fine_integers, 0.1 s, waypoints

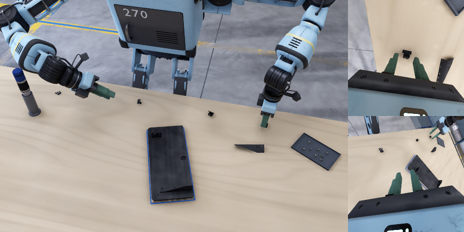R 399 -69 164, -30 71 -64, 30 71 64, 24. L 256 495 28, 0 -1 -100, 99 -12 0, 40. Base. Camera 1184 347 959, -67 -15 -72, -23 97 1
39863,-6868,16410,-2343,-25187,-10467,2400,25638,49487,2850,23431,20867,-83,4031,0,0,0

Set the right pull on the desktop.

39792,-6873,16329,-2293,-25181,-10521,2400,25649,49454,2210,23443,20848,-67,3631,-27,-29,-1
